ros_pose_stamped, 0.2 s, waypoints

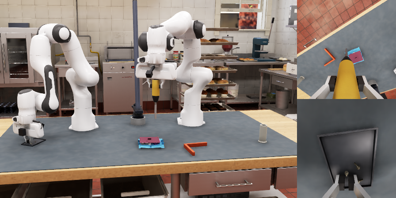R 320 -647 16, 0 0 -100, 60 80 0, 7. L 589 16 356, 1 -1 -100, -50 -87 0, 37. Camera 2123 -259 612, -97 15 -20, 15 99 0
right_pose: {position: {x: 0.3203, y: -0.6471, z: 0.0164}, orientation: {x: -0.315, y: -0.949, z: -0.001, w: 0.001}}
right_gripper: {position: 0.0067}
left_pose: {position: {x: 0.5894, y: 0.0156, z: 0.3565}, orientation: {x: 0.967, y: -0.256, z: 0.005, w: 0.004}}
left_gripper: {position: 0.0366}

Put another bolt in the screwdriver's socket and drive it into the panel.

right_pose: {position: {x: 0.3200, y: -0.6480, z: 0.0165}, orientation: {x: -0.316, y: -0.949, z: 0.000, w: 0.001}}
right_gripper: {position: 0.0000}
left_pose: {position: {x: 0.5896, y: 0.0154, z: 0.3576}, orientation: {x: 0.966, y: -0.259, z: 0.004, w: 0.003}}
left_gripper: {position: 0.0267}
